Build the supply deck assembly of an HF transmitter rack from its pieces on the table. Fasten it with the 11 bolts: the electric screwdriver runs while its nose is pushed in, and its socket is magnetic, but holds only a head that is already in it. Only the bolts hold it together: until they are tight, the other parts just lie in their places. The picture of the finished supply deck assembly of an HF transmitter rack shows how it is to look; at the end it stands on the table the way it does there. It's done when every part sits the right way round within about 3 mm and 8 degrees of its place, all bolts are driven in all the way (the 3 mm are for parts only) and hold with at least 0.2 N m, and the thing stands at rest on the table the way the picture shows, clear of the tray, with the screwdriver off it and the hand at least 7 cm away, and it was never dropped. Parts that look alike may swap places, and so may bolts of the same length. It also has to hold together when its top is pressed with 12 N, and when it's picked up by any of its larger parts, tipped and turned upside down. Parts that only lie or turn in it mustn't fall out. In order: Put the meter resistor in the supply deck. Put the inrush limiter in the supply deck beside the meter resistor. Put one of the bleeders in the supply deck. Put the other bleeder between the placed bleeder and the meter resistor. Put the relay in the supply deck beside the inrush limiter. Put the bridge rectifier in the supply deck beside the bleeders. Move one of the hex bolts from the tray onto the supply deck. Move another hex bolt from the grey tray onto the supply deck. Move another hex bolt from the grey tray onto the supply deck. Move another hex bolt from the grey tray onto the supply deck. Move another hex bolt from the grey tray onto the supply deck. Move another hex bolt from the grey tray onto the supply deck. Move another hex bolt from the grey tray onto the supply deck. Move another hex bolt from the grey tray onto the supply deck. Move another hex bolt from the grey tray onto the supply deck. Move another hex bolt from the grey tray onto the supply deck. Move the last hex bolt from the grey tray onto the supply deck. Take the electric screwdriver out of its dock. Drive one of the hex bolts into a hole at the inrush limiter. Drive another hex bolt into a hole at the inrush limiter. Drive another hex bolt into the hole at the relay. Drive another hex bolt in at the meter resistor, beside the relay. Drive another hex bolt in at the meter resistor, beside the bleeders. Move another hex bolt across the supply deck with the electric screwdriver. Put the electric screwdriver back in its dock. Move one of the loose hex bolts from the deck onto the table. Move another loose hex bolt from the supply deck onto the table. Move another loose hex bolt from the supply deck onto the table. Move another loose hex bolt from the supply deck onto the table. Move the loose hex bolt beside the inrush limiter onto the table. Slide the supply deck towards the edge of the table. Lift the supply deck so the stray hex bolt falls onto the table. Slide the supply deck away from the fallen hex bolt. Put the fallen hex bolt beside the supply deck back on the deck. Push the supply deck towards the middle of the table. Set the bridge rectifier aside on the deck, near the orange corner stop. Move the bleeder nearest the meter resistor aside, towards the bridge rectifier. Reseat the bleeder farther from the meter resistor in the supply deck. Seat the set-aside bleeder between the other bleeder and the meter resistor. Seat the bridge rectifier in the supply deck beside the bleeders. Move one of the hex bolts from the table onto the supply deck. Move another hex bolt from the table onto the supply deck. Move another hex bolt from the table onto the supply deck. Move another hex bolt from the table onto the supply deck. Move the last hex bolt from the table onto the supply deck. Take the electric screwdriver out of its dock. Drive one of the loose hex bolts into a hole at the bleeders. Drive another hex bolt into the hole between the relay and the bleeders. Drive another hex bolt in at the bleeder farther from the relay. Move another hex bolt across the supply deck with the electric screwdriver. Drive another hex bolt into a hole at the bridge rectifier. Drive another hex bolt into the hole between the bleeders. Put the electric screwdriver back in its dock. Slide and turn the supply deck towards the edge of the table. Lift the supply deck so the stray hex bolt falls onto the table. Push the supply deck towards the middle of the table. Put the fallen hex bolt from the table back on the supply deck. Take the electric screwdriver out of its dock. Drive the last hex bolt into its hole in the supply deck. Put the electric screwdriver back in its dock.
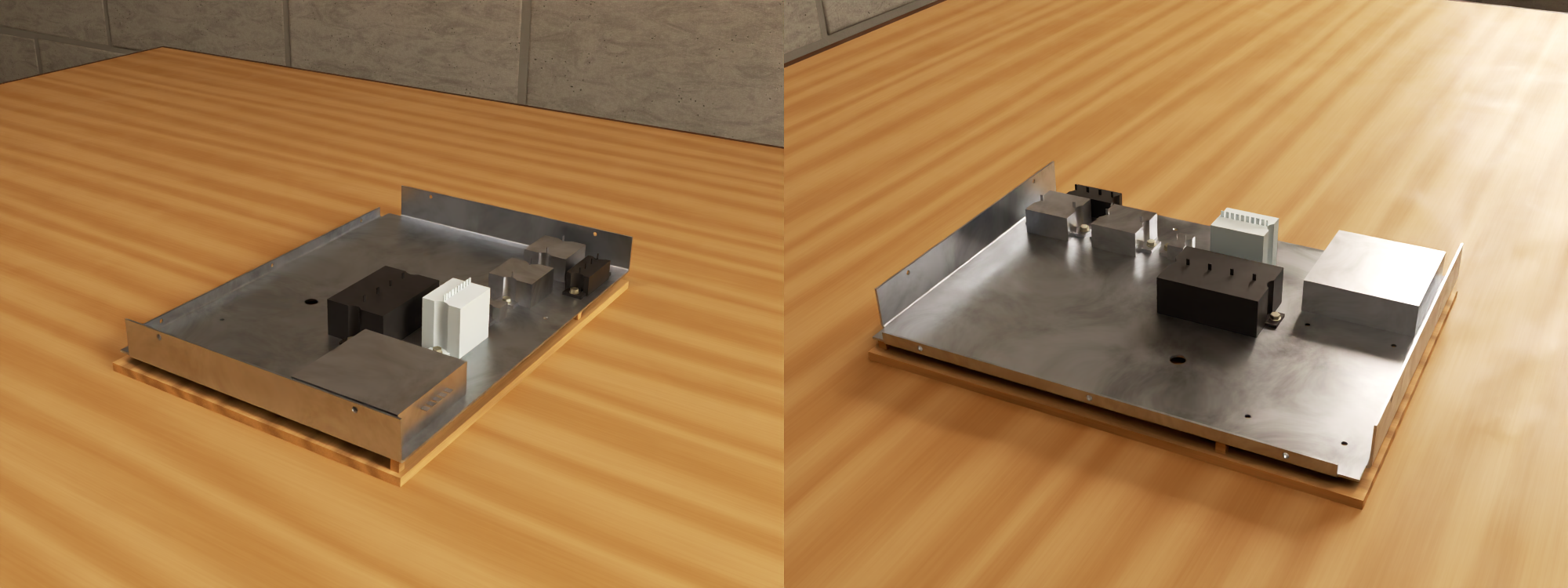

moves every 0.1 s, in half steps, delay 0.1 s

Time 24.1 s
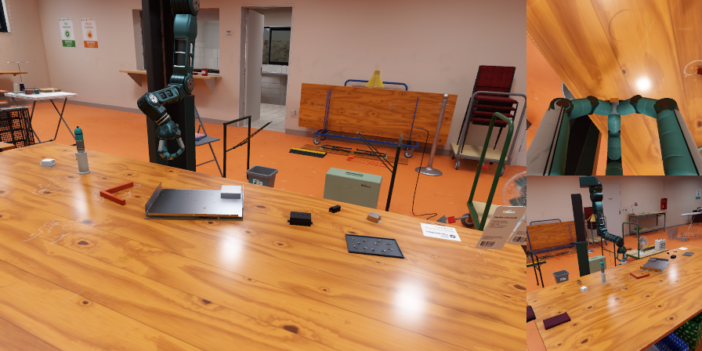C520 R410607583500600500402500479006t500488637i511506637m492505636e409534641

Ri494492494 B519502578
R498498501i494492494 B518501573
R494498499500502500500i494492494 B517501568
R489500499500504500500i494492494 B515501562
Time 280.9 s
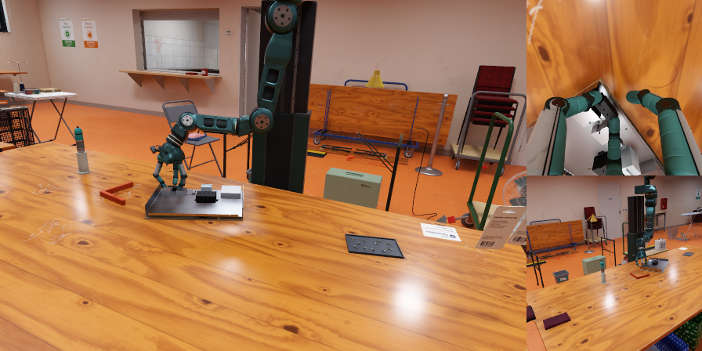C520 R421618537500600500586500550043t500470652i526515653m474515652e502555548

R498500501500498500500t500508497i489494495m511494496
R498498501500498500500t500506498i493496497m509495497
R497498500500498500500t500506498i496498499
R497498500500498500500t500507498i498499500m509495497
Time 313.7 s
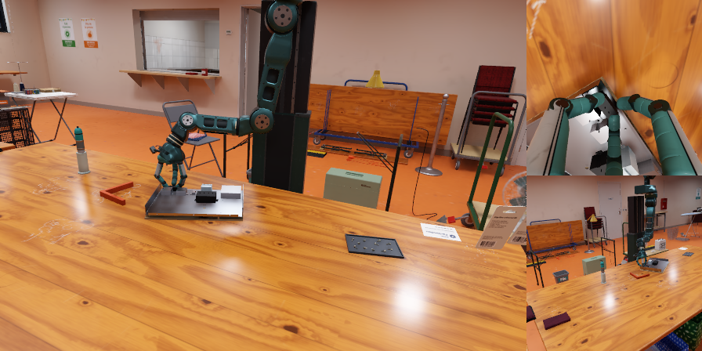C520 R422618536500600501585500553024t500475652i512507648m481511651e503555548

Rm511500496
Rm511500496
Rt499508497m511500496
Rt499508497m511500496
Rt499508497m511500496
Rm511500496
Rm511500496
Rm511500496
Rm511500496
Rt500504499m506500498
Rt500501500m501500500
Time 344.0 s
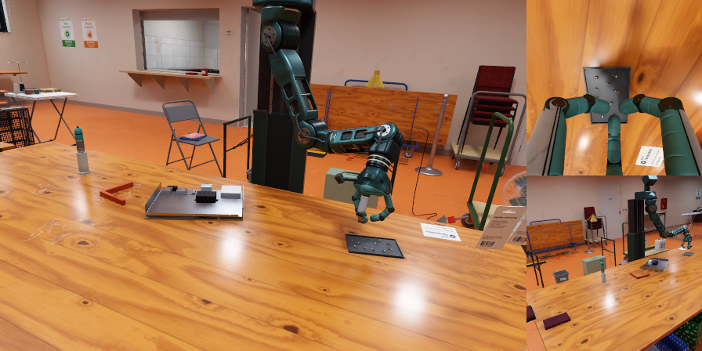C520 R580608458500600500566500575015t500484637i514508636m487508637e545560518

R486506499501536502500
R490504500501524502500
R494502499500514500500
hold
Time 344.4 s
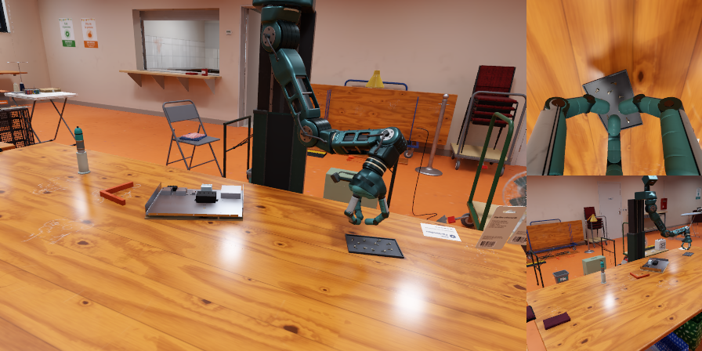C520 R576610458499600500585500553015t500484637i514508636m487508637e546558515

hold
hold
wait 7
R500502500
R500508500501502502500
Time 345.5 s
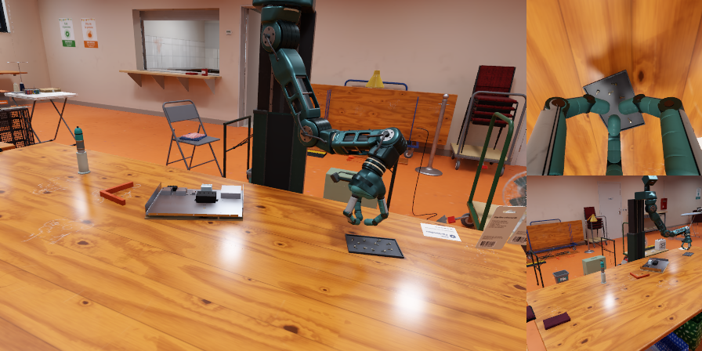C520 R576610458499600500586500551015t500484637i514508636m487508637e546558515

R500516500503504503500
R500524500504506505500
R500534500502508506500
R502542499502510506500
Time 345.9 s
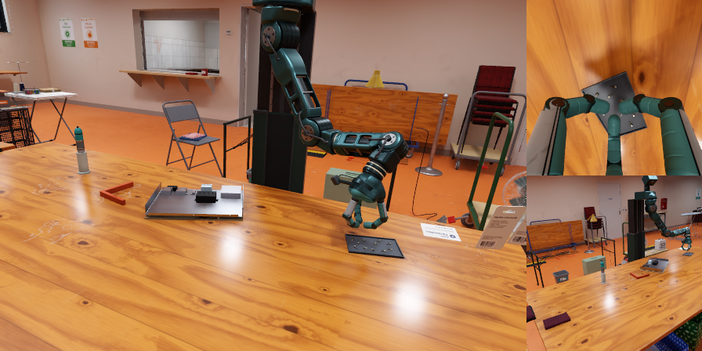C520 R576613458497600502587501548015t500484637i514508636m487508637e548557514

R503544500504508505500
R502538499503506503500
R499530498e506498492
R499522498
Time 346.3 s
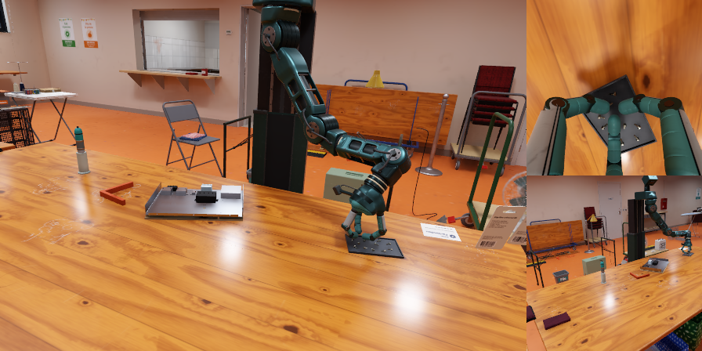C520 R576622458494600504590504543015t500484637i514508636m487508637e551553511

R500516500
R500510500
R500508500
hold
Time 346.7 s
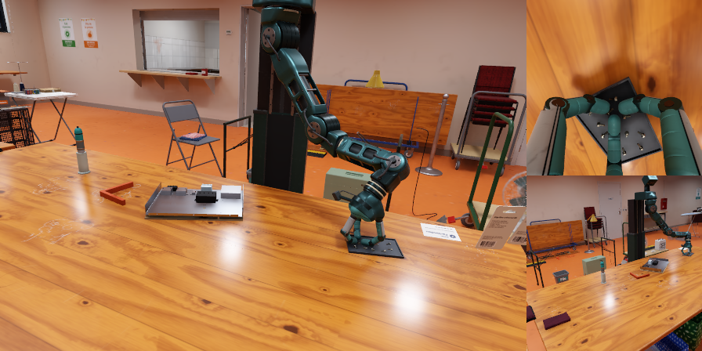C520 R576625458494600504590504543015t500484637i514508636m487508637e551553510

R497504500t500505500i496498501m504498501
Rm504498501
R497502503500498500500t500505500i496497500
R500502503t500505500i495497500m504498501
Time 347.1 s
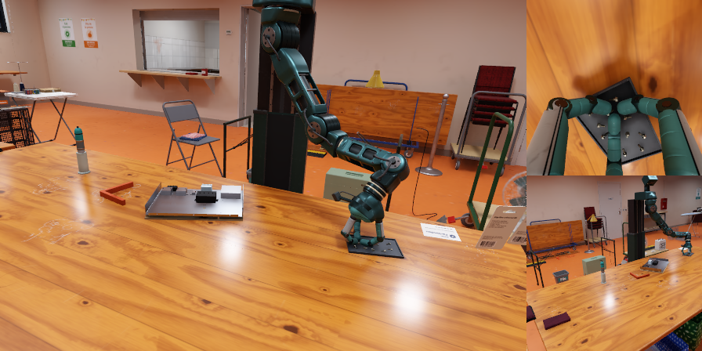C520 R576626458494600504590504543008t500487637i511507637m490506636e551553510

R498502501501496502500t500505500i495497500m504498501
Rt500505500i495497500m504498501
Rt500501499i498499498m501499499
Rt500502497i496498496m504498496
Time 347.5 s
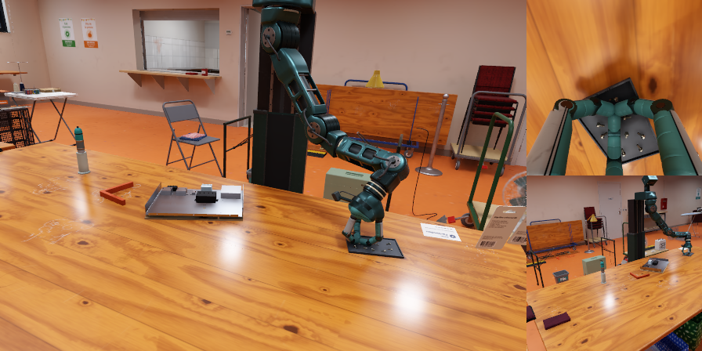C520 R576625458494600504589504545000t500492638i507504638m493504637e551554510

Ri496498495
Rt500504498i495497496m505497497
hold
hold
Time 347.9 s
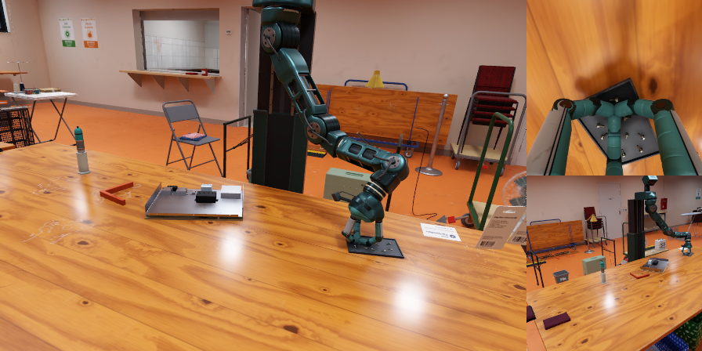C520 R576626458494600504589504545000t500492636i507504637m493504636e551554510

Rt500504498
R498500501
R498498501
R500490500
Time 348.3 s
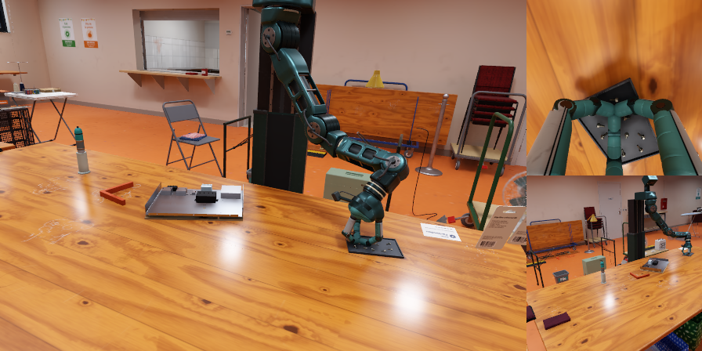C520 R576626458494600504589504545000t500492637i507504637m493504637e551554510

R501478502499500498500
R501462502497500497500
R501452502496500495500
R500446500498500494500
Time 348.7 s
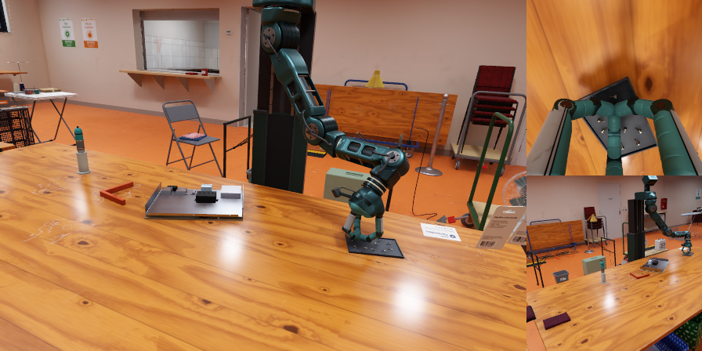C520 R576621458495600503589503545000t500492637i507504637m493504637e550555512

R498446501498500494500
R498458501496500495500
R498474501497500497500
R500486500
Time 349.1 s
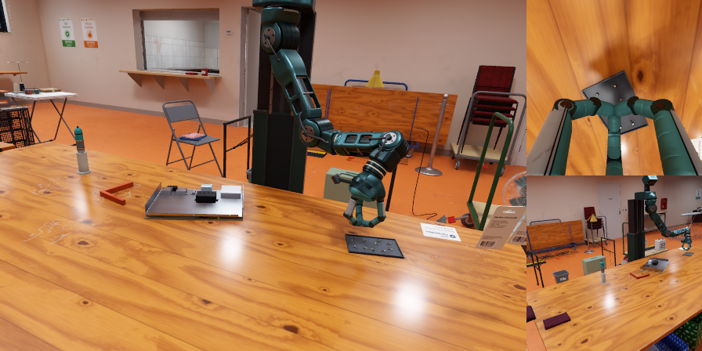C520 R576611458499600500589501545000t500492637i507504637m493504637e547558514

hold
hold
hold
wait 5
Rm505497496
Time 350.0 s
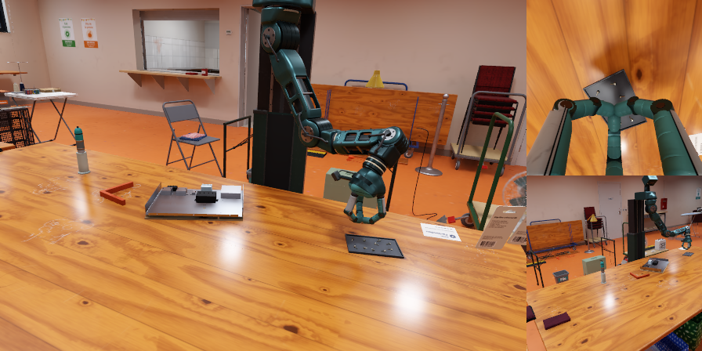C520 R576609458499600500589500545000t500492637i507504637m493504637e547558514

hold
hold
hold
hold
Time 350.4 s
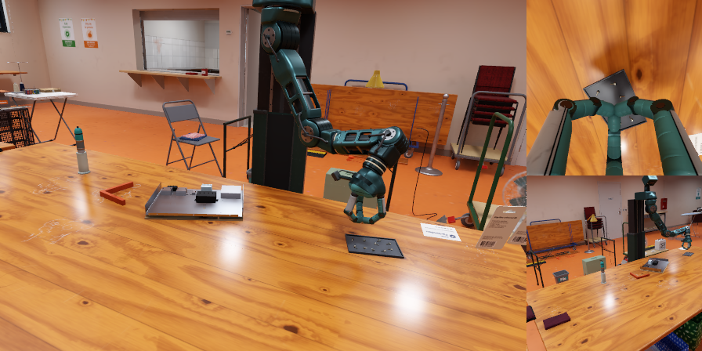C520 R576609458499600500589500545000t500492637i507504637m493504637e547558514

hold
R496500501
R486500502
R470498504499500498500
R451494507497498500500
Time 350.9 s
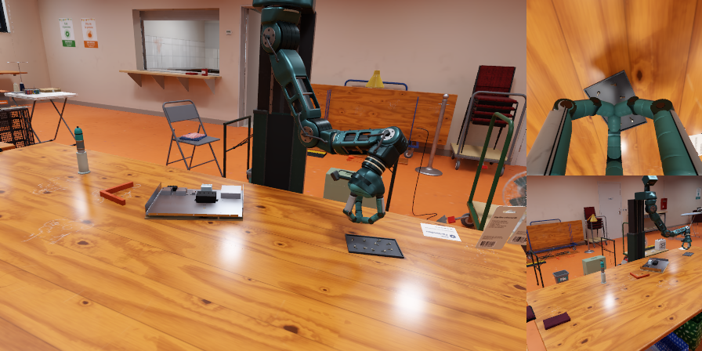C520 R575609458499600500589500545000t500492637i507504637m493504637e546558515

R431492511497498500500
R412490516497498500500
R400490521497500500500
R398490525497504500500
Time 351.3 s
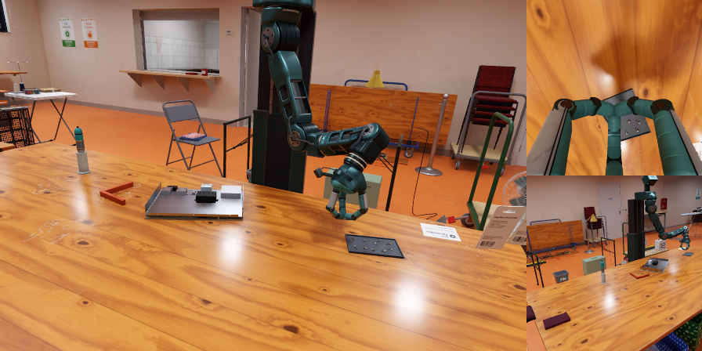C520 R561607460500600498589501546000t500492637i507504637m493504637e537564521

R398494525497510500500
R400496523498514501500
R403498524500518500500
R403502524500522500500
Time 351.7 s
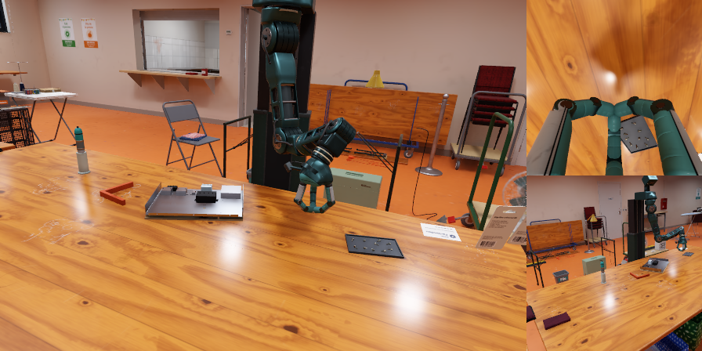C520 R540606466501600496591501541000t500492637i507504637m494504636e525569530

R401506525500526500500
R398508528500530500500
R398506530501532502500
R399504529501534502500
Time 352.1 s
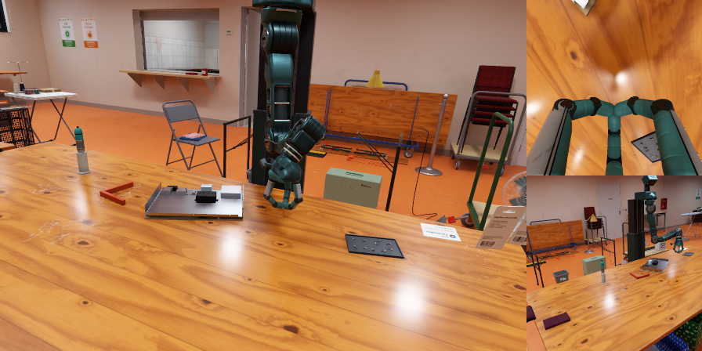C520 R519607471502600496597499523000t500492637i507504637m494504636e518571538

R402502527501536502500
R403502524503536503500
R401500522504536502500
R397496523504536502500
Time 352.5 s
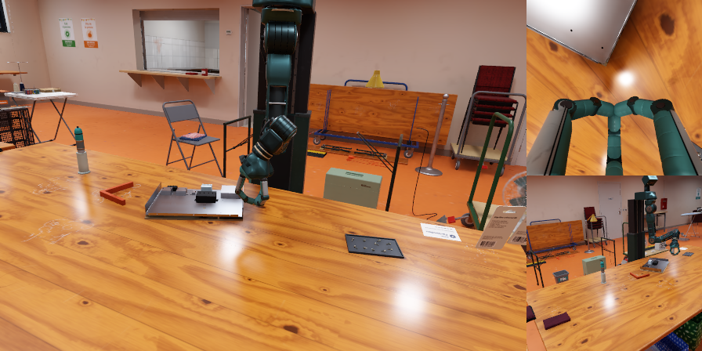C520 R498607477501600497600499498000t500492637i507504637m494504636e515572541

R397494526504538502500
R398494528503538503500
R400496526503538503500
R397498526503538500500
